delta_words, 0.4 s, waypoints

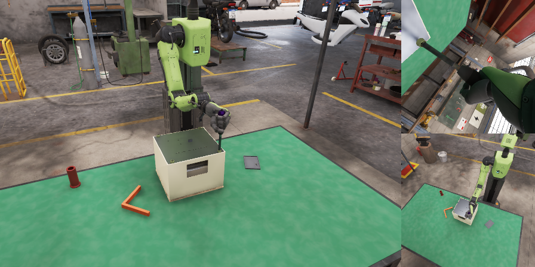R 69 501 920, -19 6 -98, 98 4 -19, 0, tips 35 64 102, 20 38 67, 5 36 67, -9 34 61. Base. Camera 846, 0 49 87, 100 -1 0

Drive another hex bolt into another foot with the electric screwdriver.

R left 1 down 3 tipaway 0t499501499i502509490m501508495r499510492 B500500500
